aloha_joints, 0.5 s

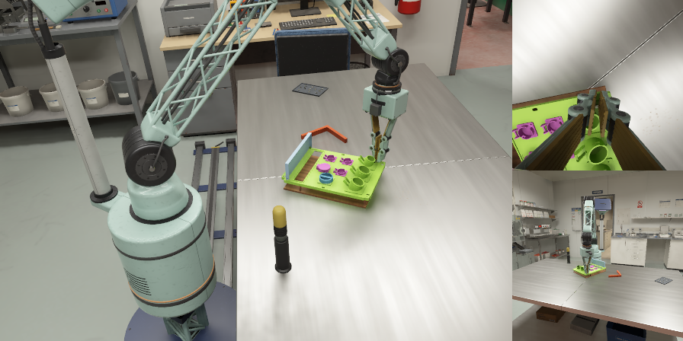R joints 39 39 102 -3 41 157, 611 -482 829, -7 1 -100, -24 -97 1, 6. Torso joints 6. Base. Camera -683 -901 1708, 66 49 -57, 54 -84 -9
[0.677, 0.688, 1.787, -0.054, 0.724, 2.747, 0.03, 0.006, 0.000, 0.000, 0.000]

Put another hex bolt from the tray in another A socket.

[0.676, 0.685, 1.784, -0.054, 0.729, 2.748, 0.12, 0.006, 0.000, 0.000, 0.000]
